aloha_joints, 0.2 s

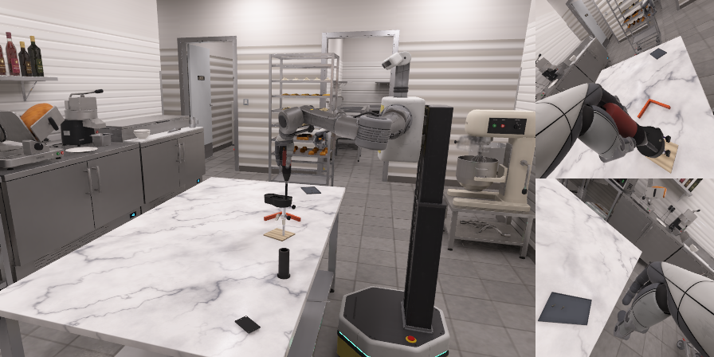R joints -10 65 18 123 61 -73 18, 486 -541 1030, 0 0 -100, 100 6 0, 3, tips 17 37 122, 19 65 123, 7 47 80, -11 43 72. L joints 20 88 -12 126 107 -60 -20, 500 351 1099, -1 -4 -100, -50 86 -3, 28, tips 16 -32 133, 25 -77 135, 7 -75 135, -11 -72 131. Torso joints 791. Base. Camera 144 1842 1424, 27 -93 -24, -96 -28 0
[0.348, 1.535, -0.209, 2.203, 1.870, -1.039, -0.344, 0.27, 0.016, -0.032, 0.133, 0.025, -0.077, 0.135, 0.007, -0.075, 0.135, -0.011, -0.072, 0.131, -0.177, 1.136, 0.310, 2.154, 1.073, -1.279, 0.308, 0.03, 0.017, 0.037, 0.122, 0.019, 0.065, 0.123, 0.007, 0.047, 0.080, -0.011, 0.043, 0.072, 0.791, 0.000, 0.000, 0.000]

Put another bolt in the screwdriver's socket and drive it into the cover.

[0.346, 1.536, -0.209, 2.204, 1.870, -1.038, -0.344, 0.12, 0.018, -0.071, 0.115, 0.022, -0.048, 0.125, 0.007, -0.064, 0.131, -0.011, -0.072, 0.131, -0.178, 1.136, 0.310, 2.155, 1.073, -1.279, 0.307, 0.03, 0.017, 0.036, 0.122, 0.019, 0.065, 0.123, 0.007, 0.047, 0.081, -0.011, 0.043, 0.072, 0.791, 0.000, 0.000, 0.000]
